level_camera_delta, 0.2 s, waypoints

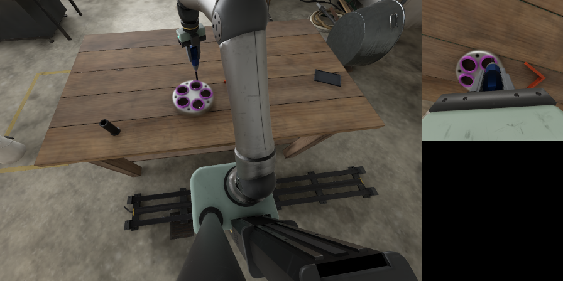R -80 452 634, 1 100 0, 89 0 46, 33. Base. Camera 631, 0 91 40, 100 0 0

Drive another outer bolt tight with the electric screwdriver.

R500500500500500500490 B500500500
